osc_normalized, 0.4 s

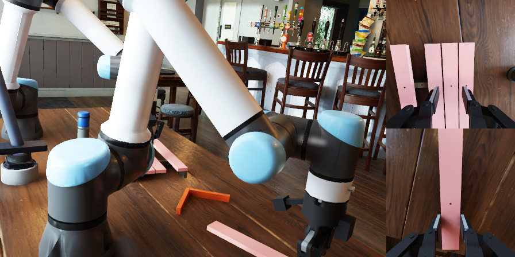R 423 -724 826, 0 0 -100, 95 31 0, 34. L 366 -49 853, -1 -4 -100, -99 15 1, 43. Camera -118 -1097 1239, 52 81 -27, 85 -52 10

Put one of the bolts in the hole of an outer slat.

[0.012, 0.540, 0.157, -0.004, 0.009, -0.209, 0.43, 0.124, 0.546, 0.054, -0.236, 0.162, -0.156, 0.25]
